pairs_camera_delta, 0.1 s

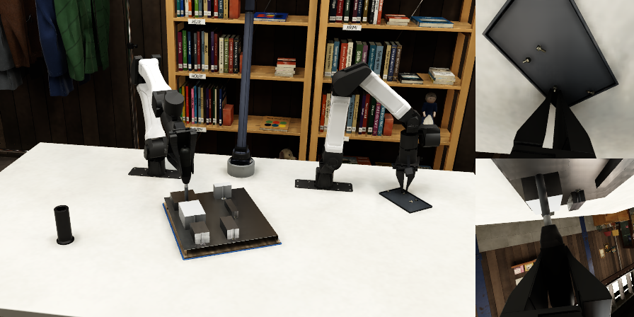R -151 37 1499, 35 73 -58, 92 -15 37, 32. L 565 107 1729, 8 90 44, -92 -11 39, 10. Camera 791, 2 -92 -40

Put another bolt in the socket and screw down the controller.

R: position x=+0 y=+0 z=+0 rotation rx=-0.1 ry=+0.0 rz=-0.1 grip=-10 | L: position x=+0 y=+0 z=+0 rotation rx=+0.0 ry=+0.0 rz=-0.2
